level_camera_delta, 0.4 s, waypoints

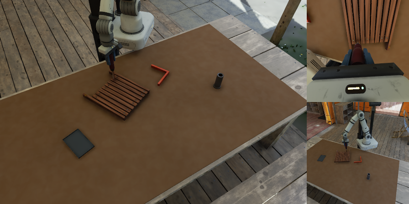R -234 904 1015, 0 100 0, -55 1 -84, 34. Base. Camera 1849, 0 78 62, 100 -1 0

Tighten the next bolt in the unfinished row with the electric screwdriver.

R499506500500500501466 B500500500
